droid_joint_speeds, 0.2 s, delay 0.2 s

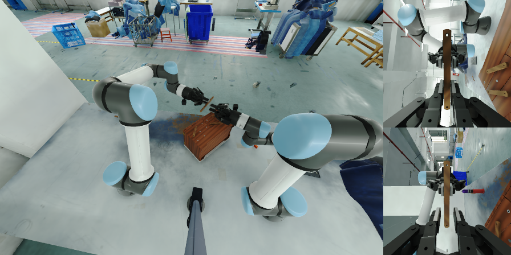R joints 6 13 136 238 31 -90, 446 -36 343, 42 91 -1, -1 0 -100, 24. L joints 5 26 80 16 20 91, 506 16 344, -43 -91 0, -1 0 -100, 11. Camera -87 11 856, 60 9 -80, 15 -99 0

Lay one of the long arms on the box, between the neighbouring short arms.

[0.13, 0.08, -0.11, -0.03, 0.13, 0.00, 0.72, 0.00, 0.00, 0.00, 0.00, 0.00, 0.00, 0.99]
